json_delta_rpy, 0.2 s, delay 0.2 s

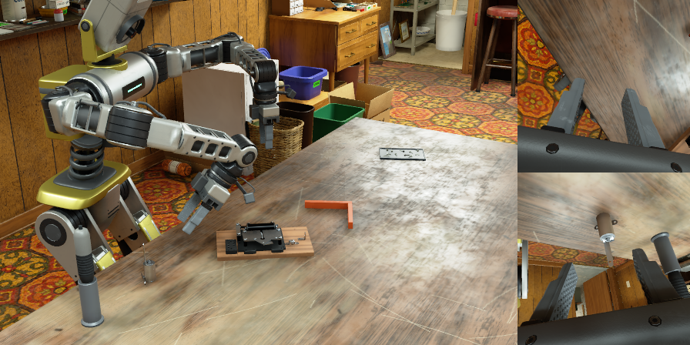R 350 -240 133, -53 -39 -75, 57 -82 3, 60. L 380 263 155, 0 0 -100, 58 -82 0, 41. Base. Camera 986 -1554 853, -30 87 -38, 95 32 -2

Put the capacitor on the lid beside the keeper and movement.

{"right": {"position": {"x": -7.8, "y": -6.9, "z": -23.8}, "rotation": {"roll": -0.8, "pitch": 1.6, "yaw": 0.4}}}
